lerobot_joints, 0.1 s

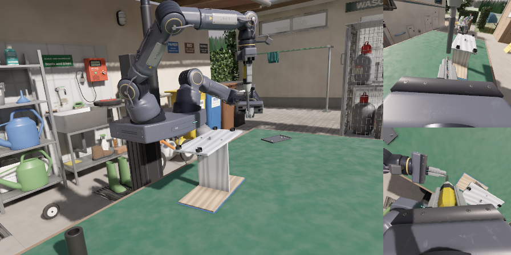R joints -16 50 41 71 -43 88 19, 470 60 382, 0 0 -100, 64 -76 0, 33. L joints 73 95 77 114 126 -30 -63, 463 79 226, 34 -92 -19, -94 -35 0, 2. Torso joints 595. Base. Camera 929 -908 436, -61 76 -23, 79 61 -7
{"right_j1.pos": -16.2, "right_j2.pos": 49.5, "right_j3.pos": 41.1, "right_j4.pos": 70.6, "right_j5.pos": -42.6, "right_j6.pos": 88.0, "right_j7.pos": 18.9, "right_grip.pos": 30, "left_j1.pos": 73.0, "left_j2.pos": 94.5, "left_j3.pos": 77.0, "left_j4.pos": 114.0, "left_j5.pos": 126.3, "left_j6.pos": -30.2, "left_j7.pos": -62.5, "left_grip.pos": 2, "t1.pos": 594.8, "forward.pos": 0.0, "left.pos": 0.0, "turn_left.pos": 0.0}

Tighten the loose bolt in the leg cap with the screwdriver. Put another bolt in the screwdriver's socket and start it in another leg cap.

{"right_j1.pos": -16.9, "right_j2.pos": 50.0, "right_j3.pos": 41.0, "right_j4.pos": 70.3, "right_j5.pos": -42.6, "right_j6.pos": 88.0, "right_j7.pos": 19.5, "right_grip.pos": 0, "left_j1.pos": 73.0, "left_j2.pos": 94.6, "left_j3.pos": 77.0, "left_j4.pos": 114.0, "left_j5.pos": 126.3, "left_j6.pos": -30.2, "left_j7.pos": -62.5, "left_grip.pos": 0, "t1.pos": 594.9, "forward.pos": 0.0, "left.pos": 0.0, "turn_left.pos": 0.0}
